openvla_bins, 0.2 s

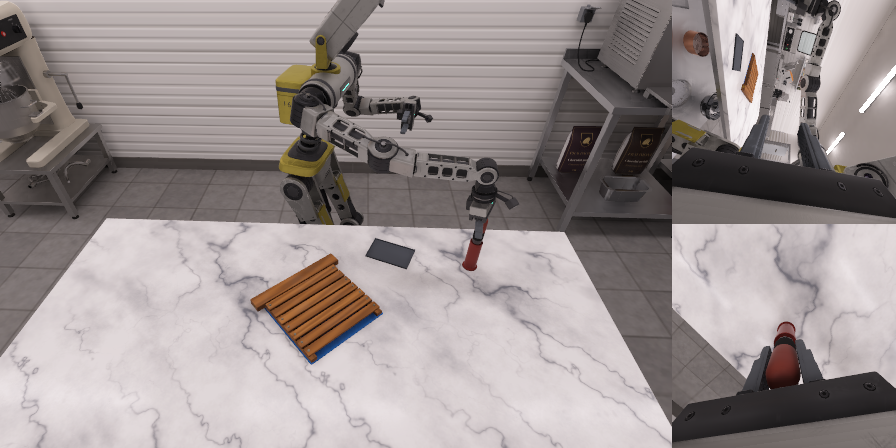R 444 21 1237, 14 80 59, -52 57 -64, 32. L 268 -388 1592, -32 62 -72, -1 -76 -65, 40. Base. Camera 987, -1 -76 -65

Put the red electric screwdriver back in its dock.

128 128 128 128 128 128 145 128 128 128 128 128 128 93 128 128 128
